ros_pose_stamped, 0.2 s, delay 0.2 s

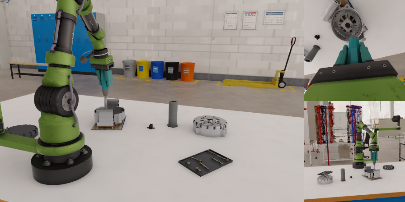R 416 87 185, 21 -4 -98, 19 98 0, 36. Camera -504 -452 383, 91 31 -26, 33 -94 1
pose: {position: {x: 0.4165, y: 0.0872, z: 0.1853}, orientation: {x: 0.094, y: 0.990, z: -0.010, w: 0.108}}
gripper: {position: 0.0356}

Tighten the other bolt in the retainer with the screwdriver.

pose: {position: {x: 0.3824, y: 0.0752, z: 0.1913}, orientation: {x: 0.094, y: 0.990, z: -0.012, w: 0.107}}
gripper: {position: 0.0000}
